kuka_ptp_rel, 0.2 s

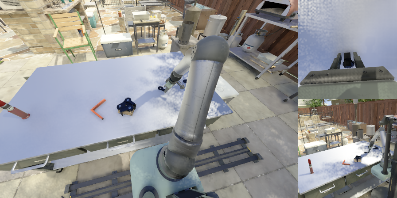R joints 30 33 9 108 14 32 -68, 545 -156 28, 21 15 -97, -57 82 0, 37. Torso joints 406. Base. Head -13 52. Camera 6 133 651, 60 -14 -78, -23 -97 0

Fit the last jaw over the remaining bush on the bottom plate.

GRIP(8.9)
